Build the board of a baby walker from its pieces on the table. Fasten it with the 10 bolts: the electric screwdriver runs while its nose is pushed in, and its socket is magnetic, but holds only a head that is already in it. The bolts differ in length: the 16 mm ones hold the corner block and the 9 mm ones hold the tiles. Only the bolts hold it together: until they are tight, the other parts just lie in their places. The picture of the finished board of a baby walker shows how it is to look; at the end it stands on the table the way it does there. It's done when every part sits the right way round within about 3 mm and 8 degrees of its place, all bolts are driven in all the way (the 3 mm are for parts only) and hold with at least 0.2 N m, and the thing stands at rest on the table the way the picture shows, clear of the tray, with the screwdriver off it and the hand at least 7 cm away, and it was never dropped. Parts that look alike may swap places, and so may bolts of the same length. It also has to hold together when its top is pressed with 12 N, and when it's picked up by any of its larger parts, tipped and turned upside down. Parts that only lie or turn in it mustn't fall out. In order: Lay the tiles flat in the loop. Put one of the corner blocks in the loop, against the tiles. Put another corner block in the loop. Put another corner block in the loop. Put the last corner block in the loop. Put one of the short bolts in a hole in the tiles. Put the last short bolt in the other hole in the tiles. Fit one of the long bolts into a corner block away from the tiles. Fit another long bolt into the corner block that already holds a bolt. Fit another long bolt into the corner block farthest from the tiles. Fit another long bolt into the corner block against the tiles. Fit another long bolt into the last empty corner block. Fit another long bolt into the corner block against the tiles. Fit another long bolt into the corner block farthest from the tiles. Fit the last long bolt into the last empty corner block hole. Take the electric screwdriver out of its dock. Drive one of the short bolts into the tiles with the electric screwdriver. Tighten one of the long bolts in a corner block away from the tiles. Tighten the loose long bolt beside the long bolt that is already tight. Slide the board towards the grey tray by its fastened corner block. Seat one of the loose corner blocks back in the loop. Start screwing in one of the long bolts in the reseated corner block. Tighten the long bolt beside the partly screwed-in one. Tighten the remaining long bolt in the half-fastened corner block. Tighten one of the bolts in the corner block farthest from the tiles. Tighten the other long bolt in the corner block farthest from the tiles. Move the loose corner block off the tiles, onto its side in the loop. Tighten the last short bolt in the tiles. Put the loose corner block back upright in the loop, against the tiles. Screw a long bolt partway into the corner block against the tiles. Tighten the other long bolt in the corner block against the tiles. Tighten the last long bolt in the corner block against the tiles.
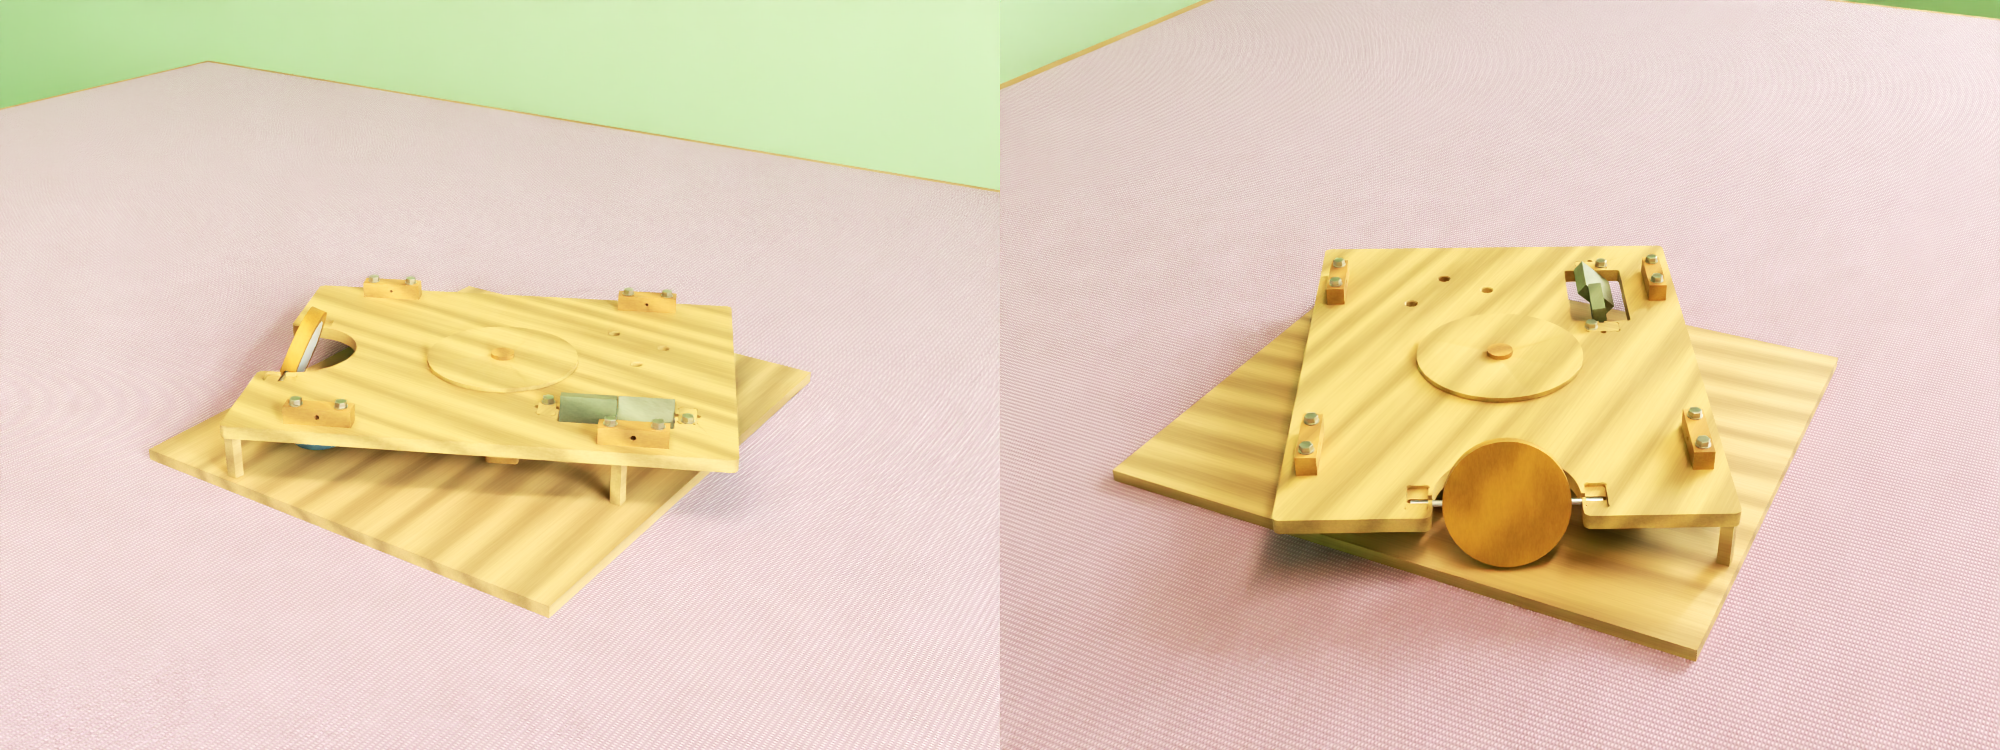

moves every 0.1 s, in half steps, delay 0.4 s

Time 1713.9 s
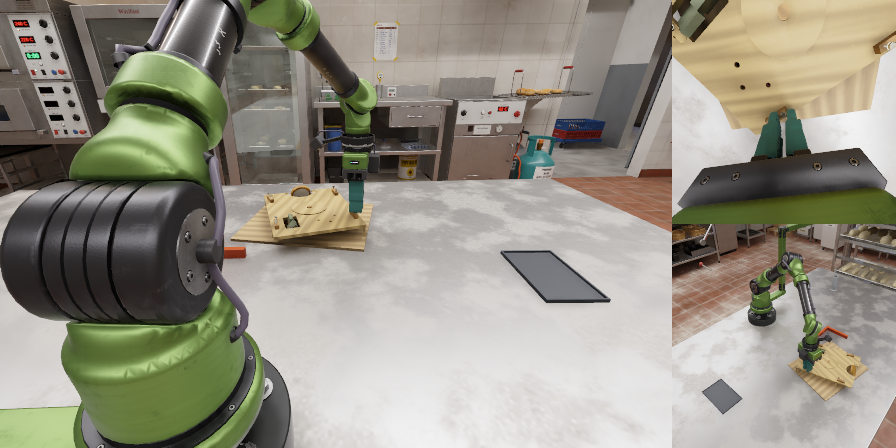C526 R505571407500600500517500599011e469478349

R500500503499434499500
R497500503500424500500
R499500504500422500500
R497502503500422500500
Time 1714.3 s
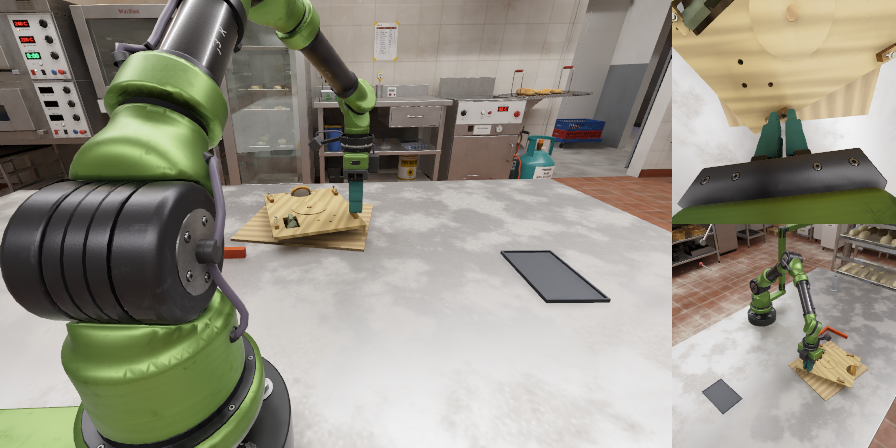C526 R505571407500600500506500600011e469478348

R497502503500424500500
R497500503500424500500
R497500503500422500500
R496498502500422500500
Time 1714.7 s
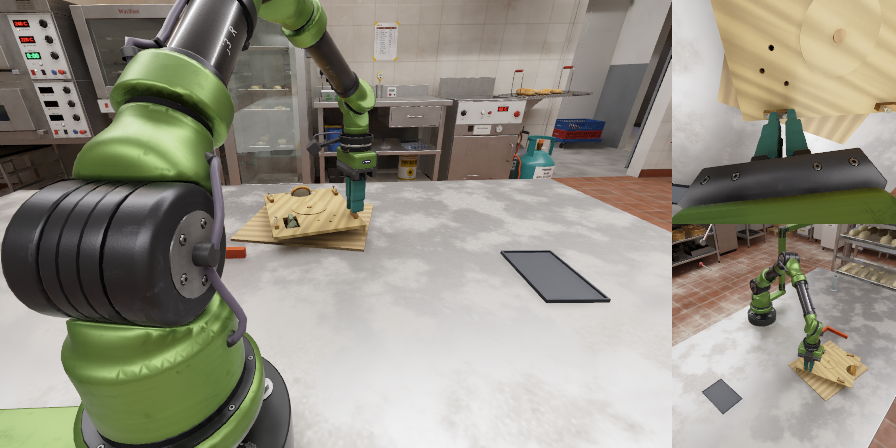C526 R505571408500600500455500589011e473477347

R496498502500422500500
R496500502500422500500
R496500502500424500500
R496500499500424500500
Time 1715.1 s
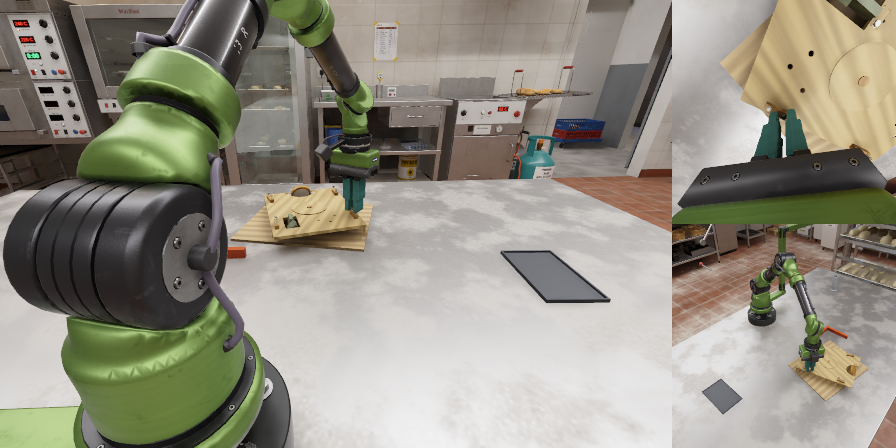C526 R504571409500600500414500551011e477476346

R494502497500422500500
R497500497500422500500
R497498497500422500500
R496498499500422500500
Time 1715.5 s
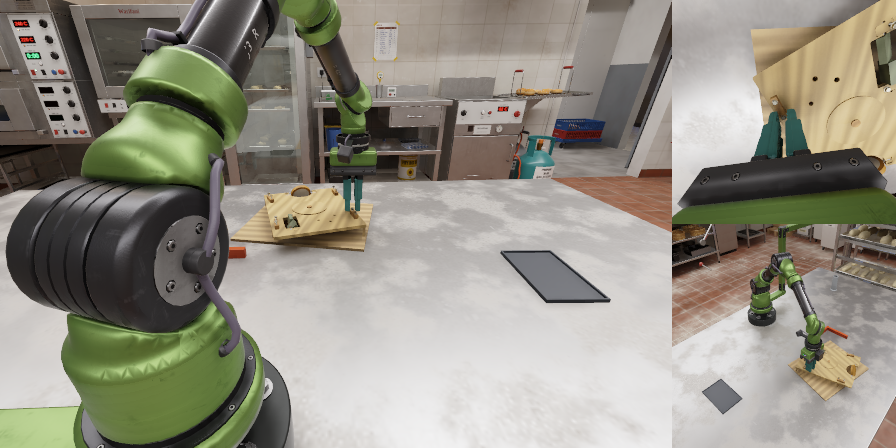C526 R503571409500600500400500496011e480476345

R499500499500422500500
R500500497500424500500
R498500496500424500500
R498500496501422499500
